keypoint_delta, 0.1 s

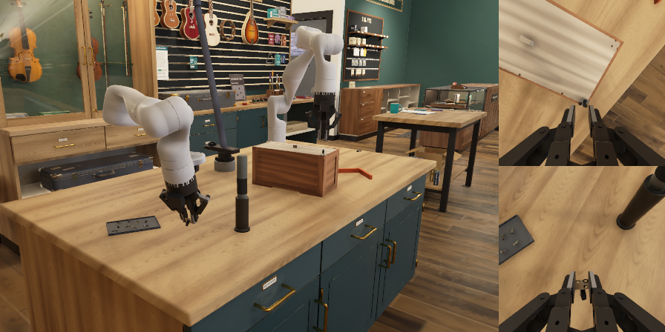R -157 374 969, 6 88 46, 97 5 -22, 19. L 268 227 1414, -1 100 0, 99 1 -12, 20. Camera 464, 0 24 97, 100 -1 0

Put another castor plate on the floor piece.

R497476531528493509490493512 L496488505500501506499501494
